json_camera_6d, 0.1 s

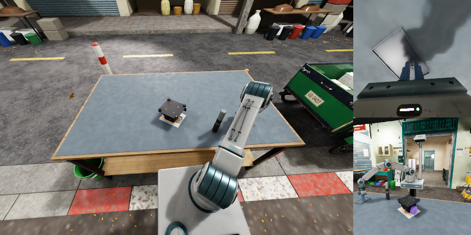R 533 -14 953, 1 60 80, -94 -27 22, 11. Base. Camera 758, 0 -62 -78
{"arm": {"position": [0.533, -0.014, 0.953], "rotation": [-0.351, 0.752, -0.558, -0.936, -0.274, 0.219], "gripper": 0.011}, "base": [0.000, 0.000, 0.000]}

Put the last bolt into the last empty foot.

{"arm": {"position": [0.533, -0.012, 0.955], "rotation": [-0.351, 0.753, -0.557, -0.936, -0.274, 0.219], "gripper": 0.011}, "base": [0.000, 0.000, 0.000]}
